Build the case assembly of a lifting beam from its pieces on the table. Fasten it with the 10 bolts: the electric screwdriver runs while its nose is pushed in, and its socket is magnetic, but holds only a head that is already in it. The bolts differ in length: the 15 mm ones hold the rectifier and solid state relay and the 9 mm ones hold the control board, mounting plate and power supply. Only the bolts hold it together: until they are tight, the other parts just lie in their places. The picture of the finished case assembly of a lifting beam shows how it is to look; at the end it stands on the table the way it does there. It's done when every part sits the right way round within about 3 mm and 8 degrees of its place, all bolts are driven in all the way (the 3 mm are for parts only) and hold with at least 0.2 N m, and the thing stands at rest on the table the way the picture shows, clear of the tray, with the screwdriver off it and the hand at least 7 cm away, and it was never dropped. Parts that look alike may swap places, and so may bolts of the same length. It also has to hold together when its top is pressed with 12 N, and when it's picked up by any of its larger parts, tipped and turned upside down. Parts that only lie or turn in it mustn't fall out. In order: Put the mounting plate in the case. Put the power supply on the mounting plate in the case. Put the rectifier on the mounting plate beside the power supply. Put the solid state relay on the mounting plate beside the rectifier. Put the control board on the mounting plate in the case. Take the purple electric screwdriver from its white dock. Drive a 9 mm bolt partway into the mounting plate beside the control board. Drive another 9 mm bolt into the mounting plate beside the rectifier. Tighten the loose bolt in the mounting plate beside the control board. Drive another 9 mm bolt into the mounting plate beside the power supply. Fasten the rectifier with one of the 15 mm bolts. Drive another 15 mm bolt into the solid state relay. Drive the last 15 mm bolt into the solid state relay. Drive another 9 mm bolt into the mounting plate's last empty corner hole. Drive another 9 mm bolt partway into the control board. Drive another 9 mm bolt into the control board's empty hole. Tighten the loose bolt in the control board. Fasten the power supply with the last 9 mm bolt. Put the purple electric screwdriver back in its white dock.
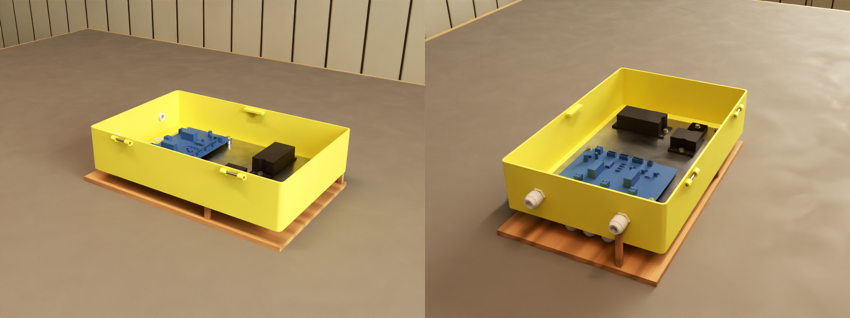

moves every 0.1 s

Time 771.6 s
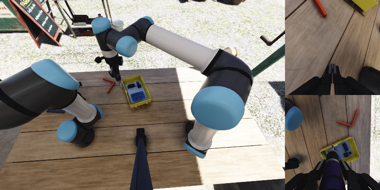C560 R458631363501600500508500600044 L384693351550585482551454428002

R484498489 L550491508471479489500
R492504495 L549491508469481492500
R497506499 L547492507467482494500
L546492508466483497500
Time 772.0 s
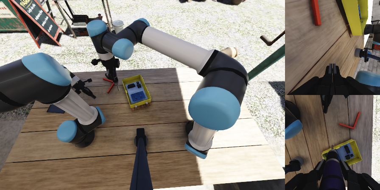C560 R455633361500600500508500600044 L405689354564566461561425473002

L544492508466485500500
L543492508465487503500
L543493508465489505500
L542493508465490508500
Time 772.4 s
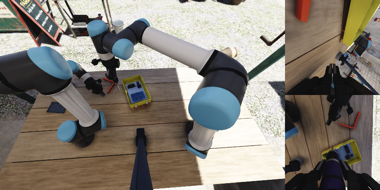C560 R455633361500600500508500600044 L424686358568546444567430524002

L542492508465491510500
L542492507465493511500
L542493507467495512500
L542493509474496510500
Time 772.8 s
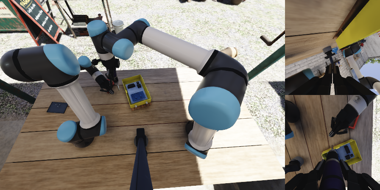C560 R455633361500600500508500600044 L442682361566528431574463556002

L539493509482497508500
L530495506489498504500
L519498504
L509500503499499500500
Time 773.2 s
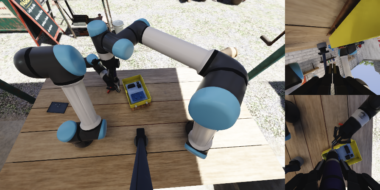C560 R455633361500600500508500600044 L453680363566522428575475562002

L502500501
hold
hold
hold
L500500500
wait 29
R500500500
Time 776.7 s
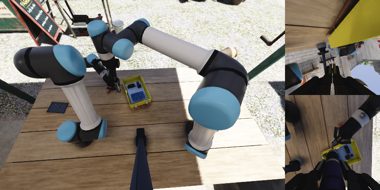C560 R455633361500600500508500600044 L453680363566523429575476562002

hold
R500501500
R500501500
R500501500
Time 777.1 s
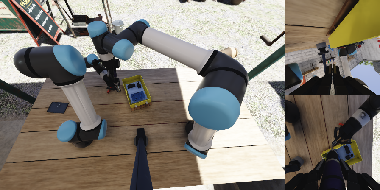C560 R455634361500600500508500600044 L453680363566523429575476562002

R500501500
R500501500
R500501499
hold
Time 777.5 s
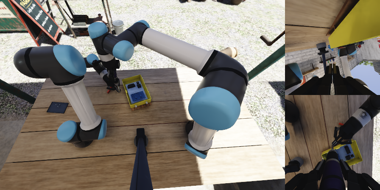C560 R455635361500600500508500600044 L453680363566523429575476562002

R500501500
hold
R500501500
R500502500
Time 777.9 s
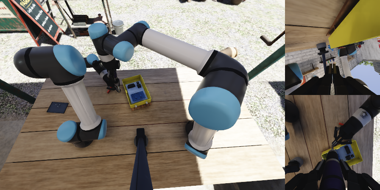C560 R455635361500600500508500600044 L453680363566523429575475562002

R500499500
R500498500
hold
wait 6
R501500500
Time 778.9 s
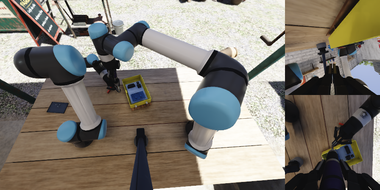C560 R455635361500600500508500600044 L453680363566523429575476562002

R500500500
R499500500
R498500499
R498499498
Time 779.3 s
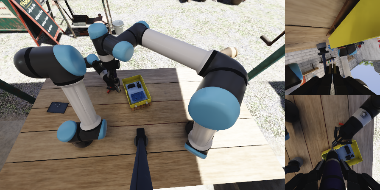C560 R455635361500600500509500600044 L453680363566523429575475562002

hold
hold
hold
hold
L500499500497500504500
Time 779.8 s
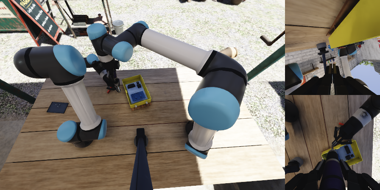C560 R454635360501600501508499600044 L453680363566523429575476562002

L499499499493500510500
R500500501 L499500499491500513500
R501500501 L499500500490500513500
L499500500493500509500
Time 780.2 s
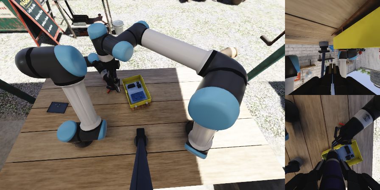C560 R454635361500600500508500600044 L453680363562525425577499563002

hold
hold
hold
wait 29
R500499500500504500500
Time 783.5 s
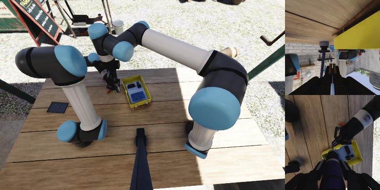C560 R455635361500600500509500600044 L453680363561525425577500563002

R499500501500512500500
R499500501500517500500
R500500501500519500500
R500500500500519501500
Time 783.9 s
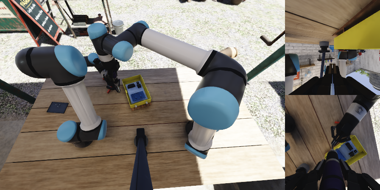C560 R454635361501600500534500594044 L453680363561525425577500563002

R500500500500518501500
R500500500500518500500
R500499500500519500500
R500499500500519501500
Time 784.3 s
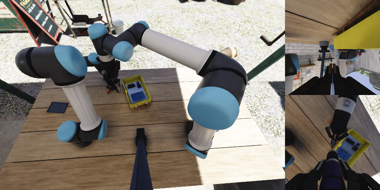C560 R454636361500600500559500580044 L453680363561525425577500563002

R500499500500518501500
R500498500500518500500
R500498500500519500500
R500499500500519500500
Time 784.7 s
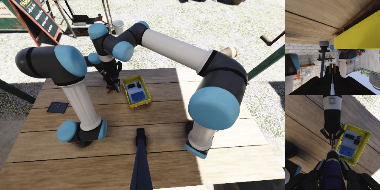C560 R455636361500600500580500560044 L453680363561525425577500563002

R500499500500519500500 L500500500
R500499500500519501500
R500499500500519501500
R499499501500518500500
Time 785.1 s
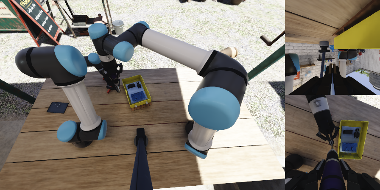C560 R455636361500600500594500535044 L453680363561525425577500563002

R500499500500518500500
R500499500500511501500
R500499500500497501500
R499499500500491500500
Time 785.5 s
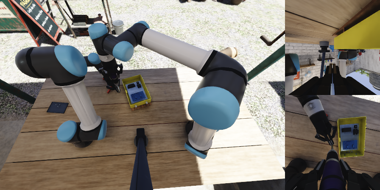C560 R455636361500600500596500528044 L453680363561525425577500563002

hold
R500499500500499501500
hold
hold
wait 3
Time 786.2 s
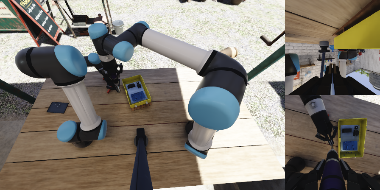C560 R455636361500600500595500530044 L453680363561525425577500563002

hold
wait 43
L500500500499500500514
L500500500500500500507
hold
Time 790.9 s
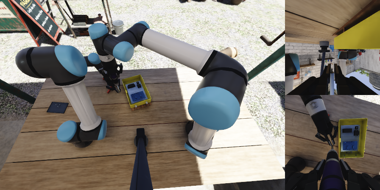C560 R454636361500600500595501530044 L453680363561525425577500563013

hold
hold
hold
hold
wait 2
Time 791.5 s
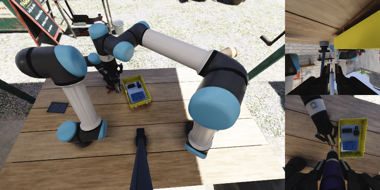C560 R454636361500600500595500530044 L453680363561525425577500563013

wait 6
L498500503
L493500508
L486501510
L480502508
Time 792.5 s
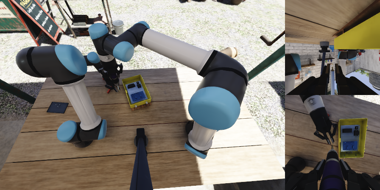C560 R454636361500600500595500530044 L449680366561525425577500563013

R501497500 L472504504502499500500
R502493500 L462505500506498500500
R506493500 L455506497511497500497
R514497500 L451508494516496501500
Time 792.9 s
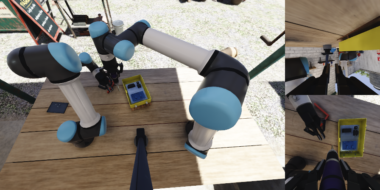C560 R456634361500600500595501530044 L434682366564531430575494566012

R524503499 L451509492519496503500
R535507499 L451508492520496505500
R543510499 L449508492520496507497
R546511499500500499500 L449509492519496509500
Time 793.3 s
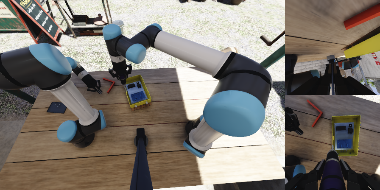C560 R470637361499600499595501530044 L412686363567552447571479567005

R546512499 L450509492518496510500
R547513499 L449508493518496511500
R547513499 L448508493517497513495
R547514499 L447508493515496515500
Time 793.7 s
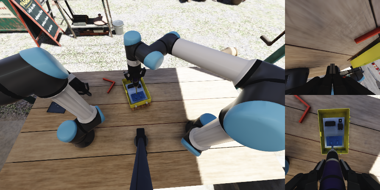C560 R491644360499600499595501530044 L390690360560573468570471566000

R544515499 L448508493513496516500
R538516499 L448508493512496516500
R527516499 L448507493511495517500
R515516499 L448507493509495519500
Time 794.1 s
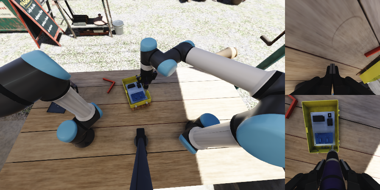C560 R507651360499600500595501530044 L367694356544589487571475566000

R506516499 L448507493507495520500
R502515500 L447507492506494519500
R501511500 L447507492505494519500
L448508491503494519500
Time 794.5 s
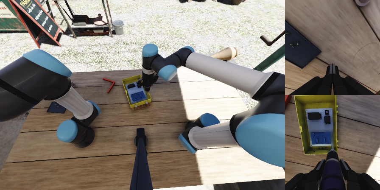C560 R509658360500600499595500530044 L344697353520598498570487571000

L450508491502495517500
L453508492501496513500
L461508494500497509500
L471509496
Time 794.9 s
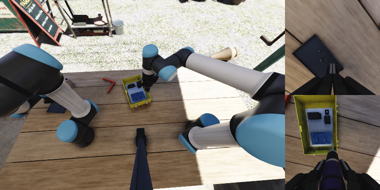C560 R509658359500600500595500530044 L324701349502600500566498575000

L482510498
L492512499
L498510500
hold
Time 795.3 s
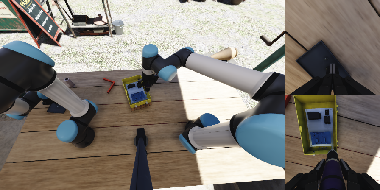C560 R509658359500600500595500530044 L319705349501600500566499575000

hold
hold
hold
hold
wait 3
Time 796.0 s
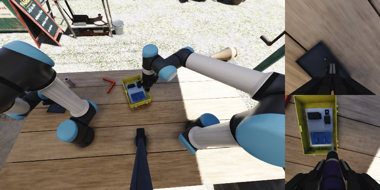C560 R509658360500600500595500530044 L319705349500600500566500575000

hold
hold
hold
hold
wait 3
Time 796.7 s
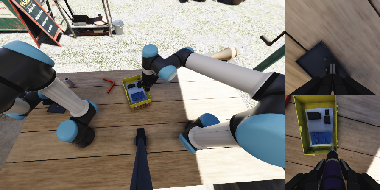C560 R509658360500600500595500530044 L319705349500600500566500575000

hold
hold
hold
hold
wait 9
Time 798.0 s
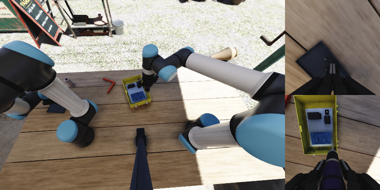C560 R509658360500600500595500530044 L319705349500600500566500575000

hold
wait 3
R500500501
R499502501
R499503501
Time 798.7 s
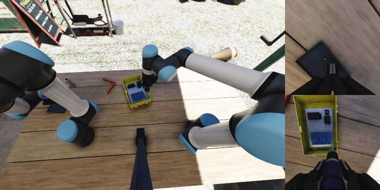C560 R508659360500600500595500530044 L319705349500600500566500575000

R500503500
R500502500
R500503500
R499503500
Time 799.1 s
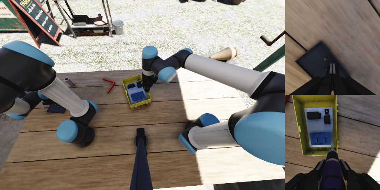C560 R508661360500600500595500530044 L319705349500600500566500575000

R499503500
R500502500
R500499500
hold
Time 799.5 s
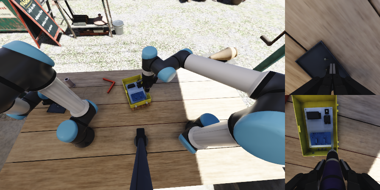C560 R508661360500600500595500530044 L319705349500600500566500575000

hold
hold
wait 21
R500500499500500501500
R500501498
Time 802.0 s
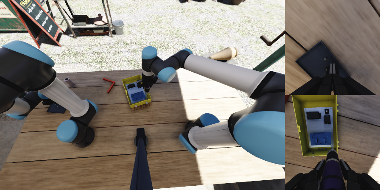C560 R508661360500600500595500530044 L319705349500600500566500575000

R501501499
hold
R501501501
R500501501
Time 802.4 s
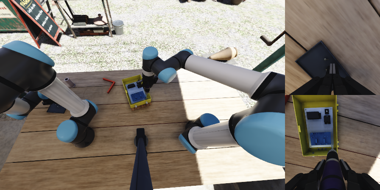C560 R509661360500600500595500530044 L319705349500600500566500575000

R500501502
R499501502
R498501501
R497501500
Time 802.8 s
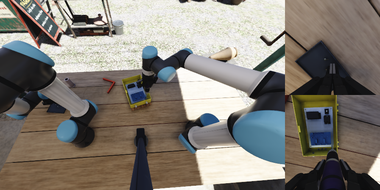C560 R508661360500600499595500530044 L319705349500600500566500575000

R498501499
R499501498
R500500498
R501500499
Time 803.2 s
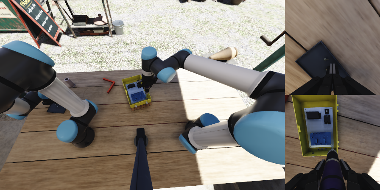C560 R508661360501600500595499530044 L319705349500600500566500575000

hold
R500500501
hold
hold
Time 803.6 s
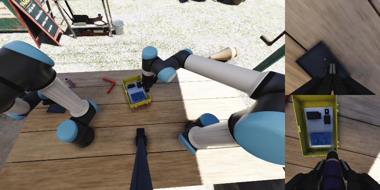C560 R508661360500600500595500530044 L319705349500600500566500575000

hold
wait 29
R500502500 L500501500
R500503500 L500503500
R500505500 L500505500
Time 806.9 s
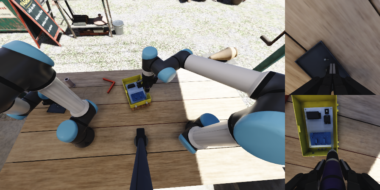C560 R508662360500600500595500530044 L319706349500600500566500575000

R500506500 L500506500
R500505500 L500504500
hold
R499505500 L502500499
